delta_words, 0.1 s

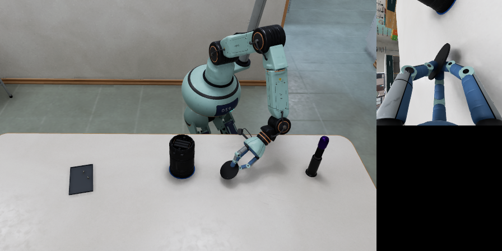R 208 1043 924, -72 54 -43, 53 83 16, 1, tips 0 -11 147, 7 4 146, -5 4 147. Base. Camera 1109, 1 66 75, 100 -1 0

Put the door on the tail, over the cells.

R left 1 up 10 near 1 tipnear 11 cw 10 tipright 9 close 1t500506497i494497496m508495495 B500500500
